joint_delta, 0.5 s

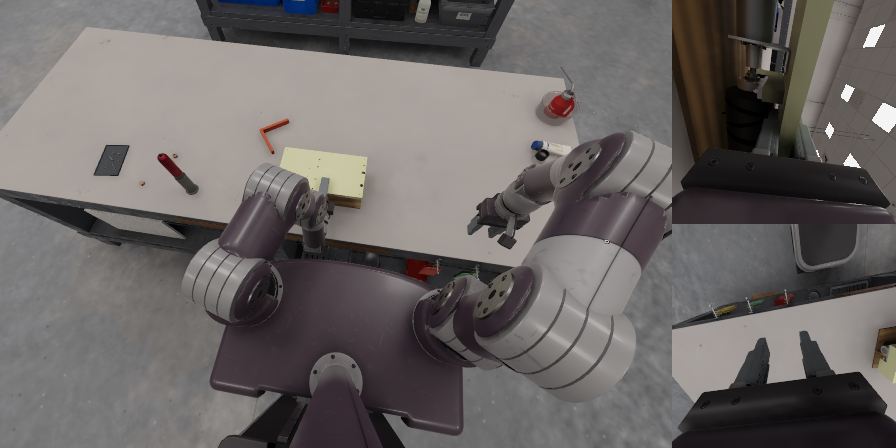R joints 27 -8 73 83 0 31 -27, 332 -328 252, -2 0 -100, 0 100 0, 44. L joints -15 87 58 39 16 -96 -89, 509 130 88, 100 1 2, -2 0 100, 18. Torso joints 835. Base. Camera 0 9 926, 39 6 -92, 16 -99 0

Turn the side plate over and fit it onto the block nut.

R500501499499500501500500 L501495502505499505499515 B500500500
